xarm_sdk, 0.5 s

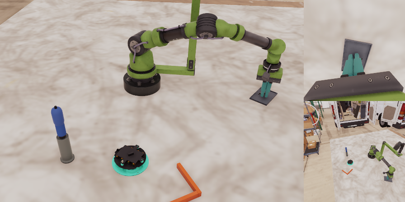R 25 541 23, 1 0 -100, -20 -98 0, 6. Camera 1184 208 787, -80 -11 -59, -13 99 0
arm.set_servo_cartesian([25.2, 540.5, 23.5, -179.7, -0.4, -11.8])
arm.set_gripper_position(55)

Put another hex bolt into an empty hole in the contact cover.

arm.set_servo_cartesian([70.2, 485.6, 48.1, -179.9, -9.2, -15.5])
arm.set_gripper_position(2)
